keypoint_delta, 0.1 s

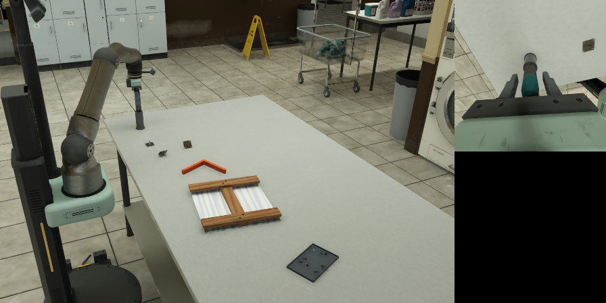R -444 769 2070, 0 100 0, 24 0 -97, 52. Base. Camera 919, 0 45 89, 100 0 0

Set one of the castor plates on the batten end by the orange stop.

R500472500 B500500500
